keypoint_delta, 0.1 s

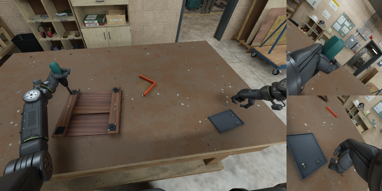R 475 523 390, 0 100 0, -73 0 68, 5, tips 15 27 91, 15 52 92, 5 37 63, -8 33 55, -18 33 50. L -375 408 531, 80 1 60, 60 9 -80, 0, tips 12 -37 97, 18 -22 94, 6 -33 65, -8 -32 64, -19 -31 62. Base. Camera 592, 0 75 66, 100 0 0

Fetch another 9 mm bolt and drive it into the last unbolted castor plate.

R499500501498501503504501497t500500500i500500500m500500500r500500500l500500500 L500507500499496499499496499t511481491i504517484m500499494r500498491l501498488 B500500500
